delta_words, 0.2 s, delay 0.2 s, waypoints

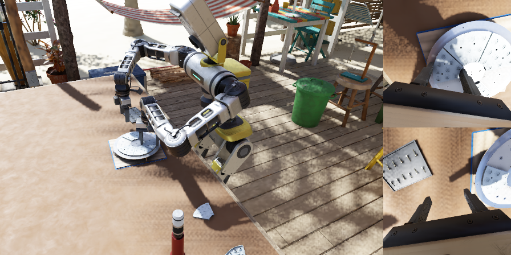R -313 789 1275, -1 100 0, 46 1 -89, 78. L -166 829 1104, 0 100 -2, -100 0 3, 62. Base. Camera 873, 2 55 83, 100 -4 0

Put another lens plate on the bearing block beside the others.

R away 1 ccw 1 tipright 1 L right 1 down 1 tipaway 0 open 16 B500500500
